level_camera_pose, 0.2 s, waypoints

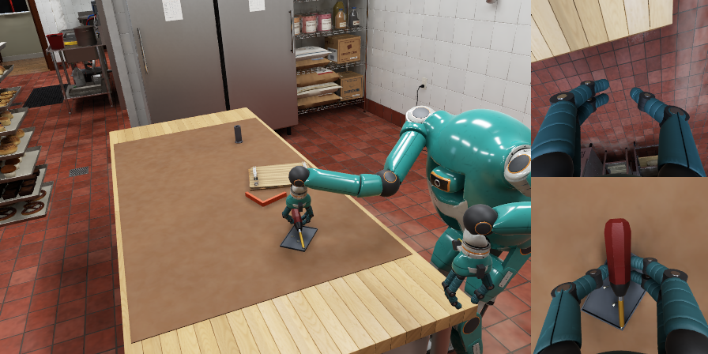R 58 858 1332, -4 95 32, 99 0 11, 24, tips 0 -21 145, 12 21 146, -12 20 147. L 444 776 793, 0 100 0, 100 0 6, 29, tips 0 24 145, 12 -22 146, -12 -23 146. Base. Camera 1669, -3 45 89, 100 7 0
R515715583496595532599500511024t500500500i500500500m500500500 L611694448500600500600500506029t500500500i500500500m500500500 B500500500

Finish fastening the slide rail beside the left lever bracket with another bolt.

R517714583498594533600501505009t500522490i500482493m500482494 Li500499500
